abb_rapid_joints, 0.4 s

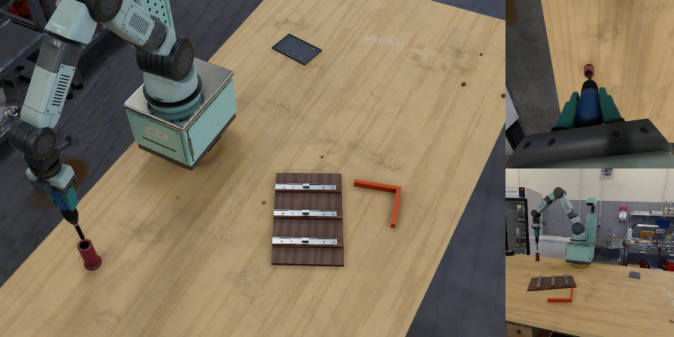R joints 85 25 -5 108 3 48 -12, 4 -480 277, 1 2 -100, 99 17 1, 36. Camera 917 -1001 1465, -37 53 -77, 86 51 -6
MoveAbsJ [85.5,25.5,-5.2,107.6,3.4,48.0,-12.4], vmax, fine, tool0;
g_MoveTo 35.6;

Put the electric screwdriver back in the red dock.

MoveAbsJ [85.6,26.1,-5.5,107.9,3.3,46.6,-12.6], vmax, fine, tool0;
g_MoveTo 0.3;
